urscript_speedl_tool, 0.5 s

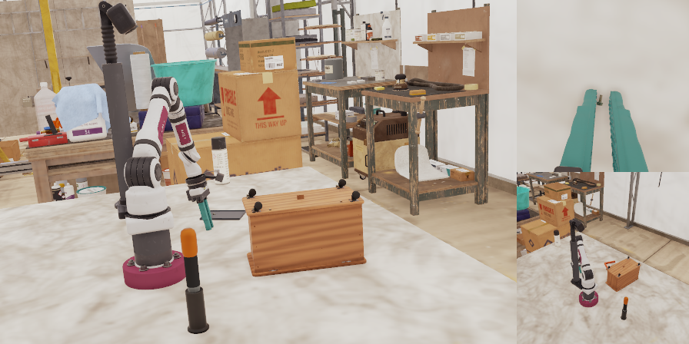R -212 595 1844, 17 98 -4, -23 0 -97, 13. Camera 608, -2 22 97, 100 8 0

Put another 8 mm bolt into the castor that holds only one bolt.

speedl(in_tool([0.006, 0.000, -0.016, -0.01, 0.19, 0.00]), a=5)
rq_move(198)
